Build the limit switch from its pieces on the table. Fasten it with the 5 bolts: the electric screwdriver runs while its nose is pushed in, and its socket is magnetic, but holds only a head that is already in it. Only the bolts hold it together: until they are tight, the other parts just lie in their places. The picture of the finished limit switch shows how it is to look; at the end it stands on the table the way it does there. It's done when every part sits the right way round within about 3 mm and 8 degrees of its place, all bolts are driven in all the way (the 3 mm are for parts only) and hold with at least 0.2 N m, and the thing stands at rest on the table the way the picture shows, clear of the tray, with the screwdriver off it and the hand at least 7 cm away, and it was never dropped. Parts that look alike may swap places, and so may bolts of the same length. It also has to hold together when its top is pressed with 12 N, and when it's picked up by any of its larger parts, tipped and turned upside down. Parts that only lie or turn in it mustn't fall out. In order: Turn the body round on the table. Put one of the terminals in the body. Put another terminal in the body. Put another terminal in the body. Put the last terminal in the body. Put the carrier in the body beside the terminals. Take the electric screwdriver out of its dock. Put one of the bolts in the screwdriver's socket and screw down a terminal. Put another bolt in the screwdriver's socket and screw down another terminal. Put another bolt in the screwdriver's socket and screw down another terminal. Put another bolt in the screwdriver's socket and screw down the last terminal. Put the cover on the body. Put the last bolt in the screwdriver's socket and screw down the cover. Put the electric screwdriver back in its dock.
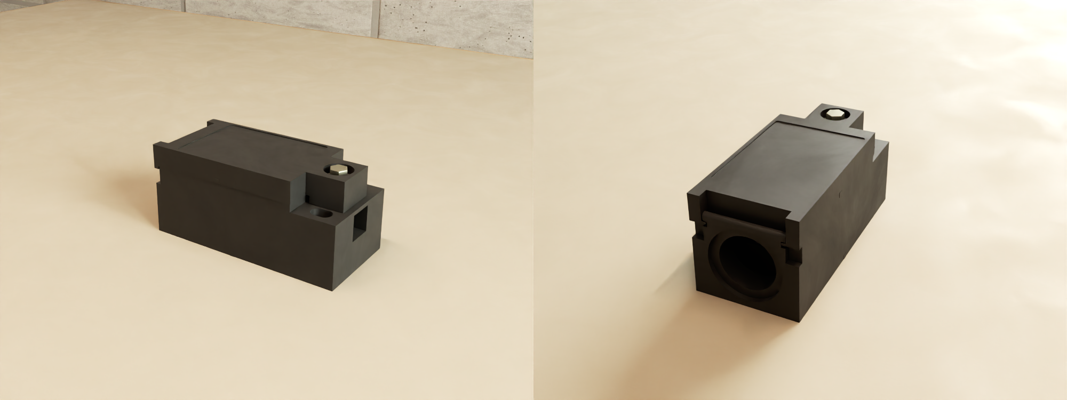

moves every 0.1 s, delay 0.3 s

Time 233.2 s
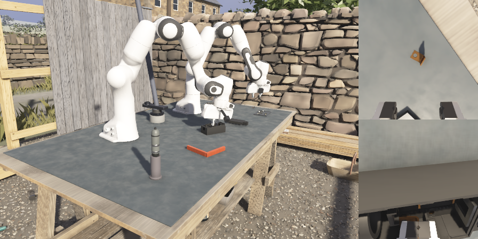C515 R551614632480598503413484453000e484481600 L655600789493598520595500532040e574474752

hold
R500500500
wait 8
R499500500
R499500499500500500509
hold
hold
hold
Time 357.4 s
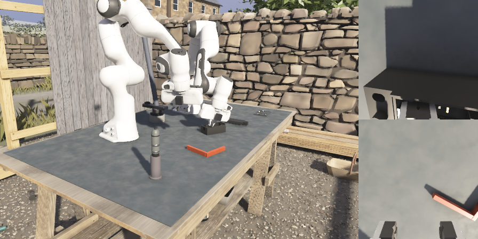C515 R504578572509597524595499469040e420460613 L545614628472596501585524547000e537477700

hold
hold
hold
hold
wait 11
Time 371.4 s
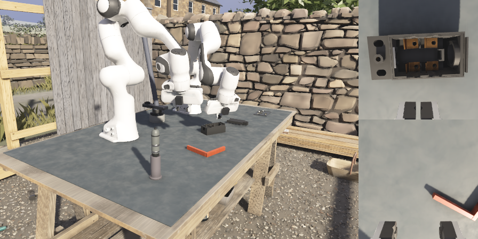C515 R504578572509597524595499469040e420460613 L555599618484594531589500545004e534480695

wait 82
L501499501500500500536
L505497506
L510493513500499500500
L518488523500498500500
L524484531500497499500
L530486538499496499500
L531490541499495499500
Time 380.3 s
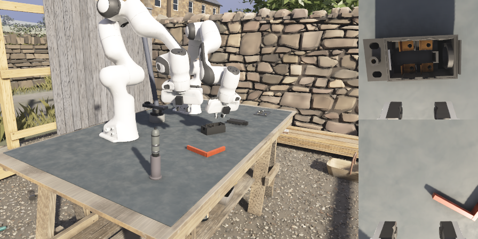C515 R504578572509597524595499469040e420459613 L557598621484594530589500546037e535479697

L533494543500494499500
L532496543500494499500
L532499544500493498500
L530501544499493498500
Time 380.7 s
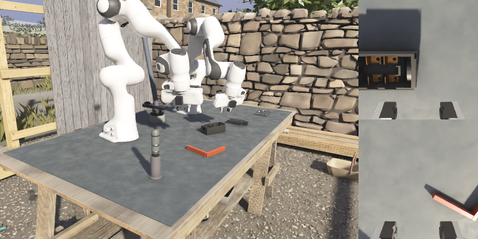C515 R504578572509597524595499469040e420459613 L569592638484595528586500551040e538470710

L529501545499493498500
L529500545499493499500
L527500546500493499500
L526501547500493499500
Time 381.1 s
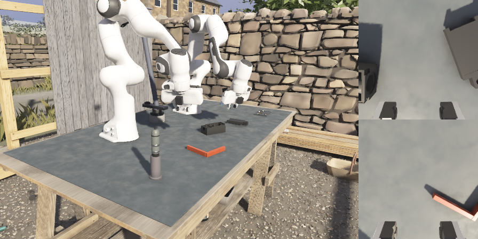C515 R504578572509597524595499469040e420459613 L582592656483595525580498559040e540465720

L524502547500493498500
L523503546499493498500
L522503547499493499500
L521502548500493499500
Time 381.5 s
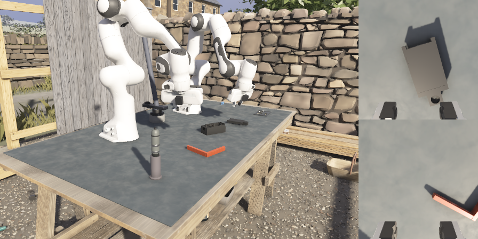C515 R504578572509597524595499469040e420459613 L592592673482596523575498566040e541463727

L521501549500493499500
L520501550500493499500
L518502552499493499500
L515503552499493499500
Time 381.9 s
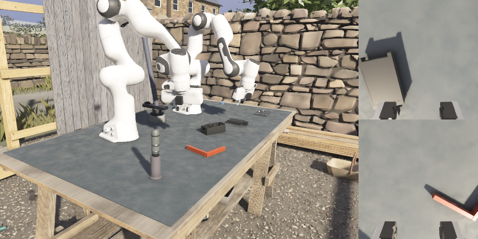C515 R504578572509597524595499469040e420459613 L601593692482596520568498574040e543462735

L512502554500492499500
L511500554500493499500
L509500554500493499500
L507501553500493499500
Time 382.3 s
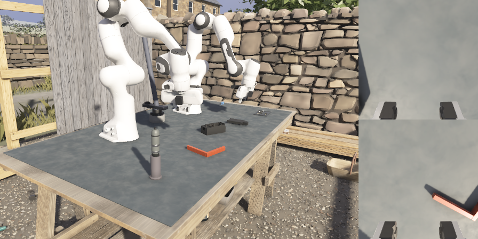C515 R504578572509597524595499469040e420459613 L609594714481597516560498580040e543461742

L506502551500493499500
L505502550500493499500
L503502552500493499500
L502502554500492499500
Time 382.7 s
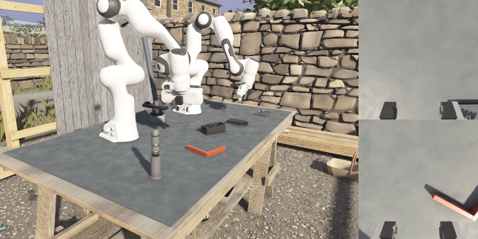C515 R504578572509597524595499469040e420459613 L612594736480597514551498586040e543460750

L500502555500492499500
L498502554500493500500
L495503552500493500500
L493504551500493500500
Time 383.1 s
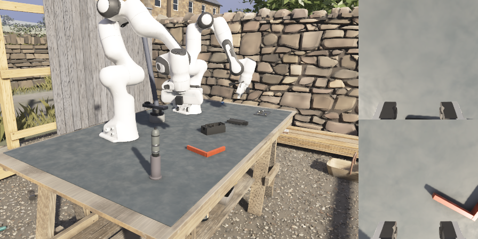C515 R504578572509597524595499469040e420459613 L614595758480597511542499591040e543460754

L493504551500493499500
L493503551500493499500
L492503551500494500500e517505495
L490504552500494500500
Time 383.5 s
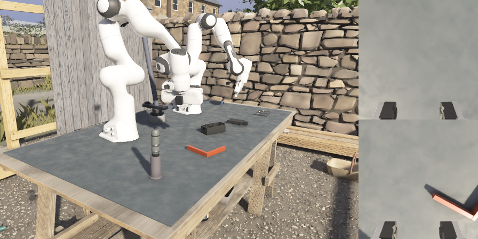C515 R504578572509597524595499469040e420460613 L611596782479598507531500595040e545461757

L486505552501495500500
L483506552
L484506549501498500500
L486505544
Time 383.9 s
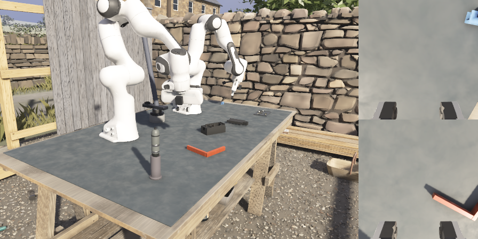C515 R504578572509597524595499469040e420460613 L608598801479598504524501597040e551462755

L489504532
L492503520
L497501509
L499500503500500500500
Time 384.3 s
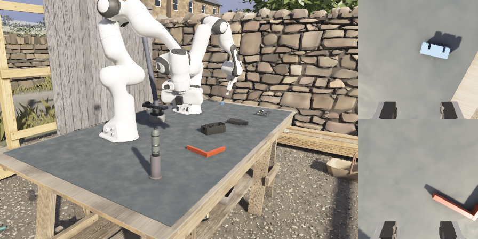C515 R504578572509597524595499469040e420460613 L601600823479598504520500598040e561467758

L500500500
hold
hold
hold
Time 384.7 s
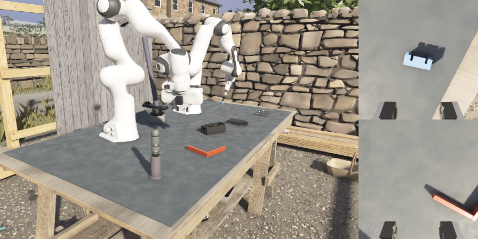C515 R504578572509597524595499469040e420459613 L599600826479598504520500598040e562467758

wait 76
L501500500500500501515
L502502499502502503500
L503505497503504507500
L505510495505506513500
L506513495507507518500
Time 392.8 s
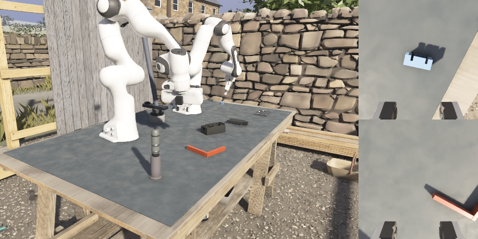C515 R504578572509597524595499469040e420459613 L599600826479598504520500598040e562467758

L506516495508508521500
L504518497508509522500
L501519498507509522500e538537474
L497517500506507519500
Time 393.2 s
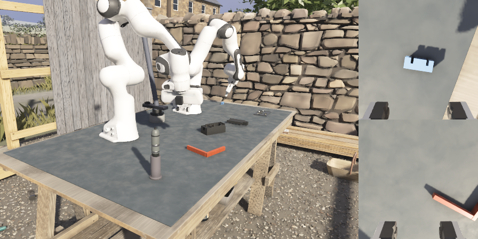C515 R504578572509597524595499469040e420460613 L601605825460591514529498596055e576476750

L496514501504505514500
L497510501502503508500
L498506500501501504500
hold
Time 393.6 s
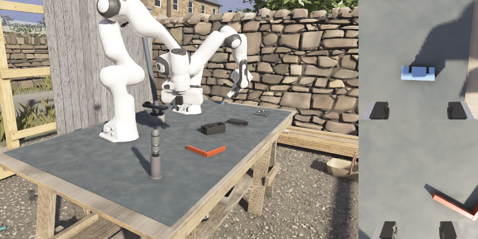C515 R504578572509597524595499469040e420460613 L602611824440576526539499592055e586487743

hold
hold
hold
hold
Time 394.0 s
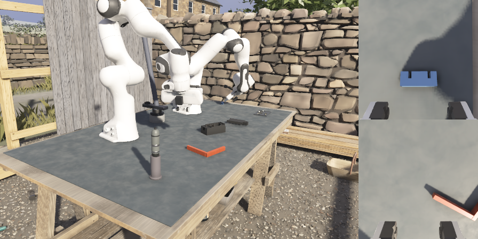C515 R504578572509597524595499469040e420460613 L601614824435570529542500591055e590491741

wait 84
L500498500499500498500
L500496501498500496500
L499493501496500492500
L497491501494500487500
L496493502493500484500
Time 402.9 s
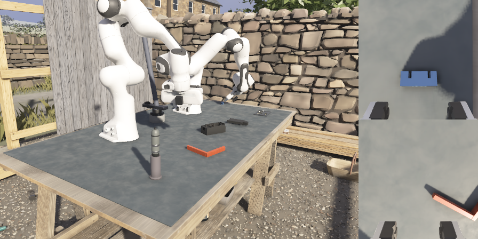C515 R504578572509597524595499469040e420459613 L601614824436572529542500591055e590491741

L494499503493499484500
L494504503494499487500
L496505503496500490500
L498504501497500494500
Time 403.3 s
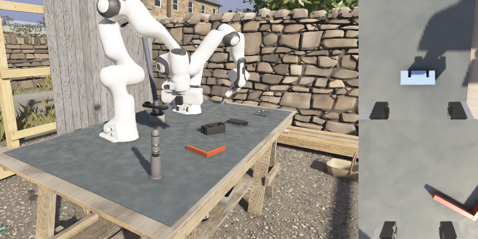C515 R504578572509597524595499469040e420459613 L600611825451584523542500591055e582482746

hold
hold
hold
hold
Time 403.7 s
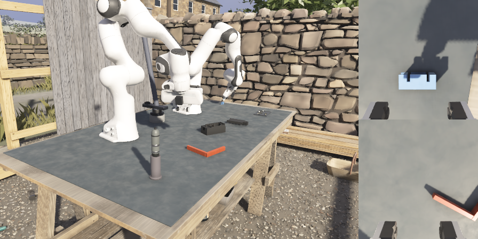C515 R504578572509597524595499469040e420459613 L598613826461591517541500591055e578478753

L500500500
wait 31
L500501500
L499503501
L497506501
L495510502
L493513502
L494514502500501500500
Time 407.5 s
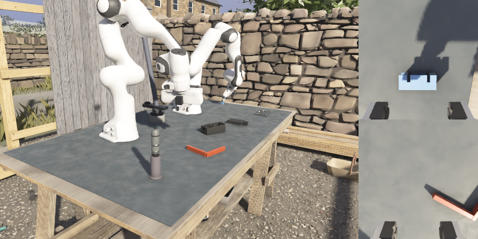C515 R504578572509597524595499469040e420459613 L598613826461591517541500591055e578478753

L495512502
L496509501
L498505501
L499503500
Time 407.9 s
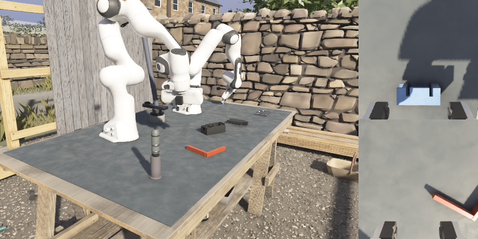C515 R504578572509597524595499469040e420459613 L595619827461590518542500591055e582482756

L499502501
hold
hold
hold
